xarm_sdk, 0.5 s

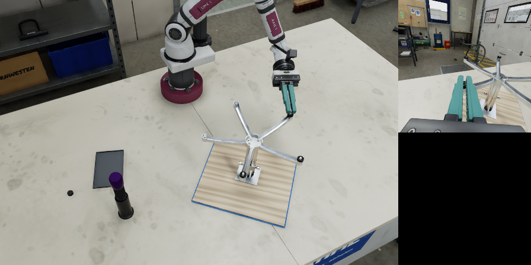R 448 174 218, 89 -40 -20, -41 -91 0, 5. Camera 1041 -421 1014, -59 28 -75, 43 90 0
arm.set_servo_cartesian([448.1, 173.8, 217.5, -179.9, -78.2, -24.5])
arm.set_gripper_position(55)

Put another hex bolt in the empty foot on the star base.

arm.set_gripper_position(219)
